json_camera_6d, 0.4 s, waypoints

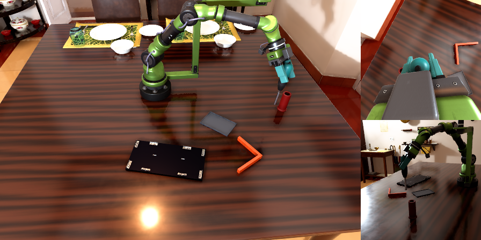R 434 -173 1031, 41 88 22, -75 47 -47, 40. Camera 865, 0 -71 -70
{"arm": {"position": [0.434, -0.173, 1.031], "rotation": [0.521, -0.030, -0.853, -0.747, 0.467, -0.473], "gripper": 0.040}}

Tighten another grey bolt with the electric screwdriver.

{"arm": {"position": [0.415, -0.127, 1.053], "rotation": [0.452, 0.007, -0.892, -0.815, 0.408, -0.411], "gripper": 0.020}}
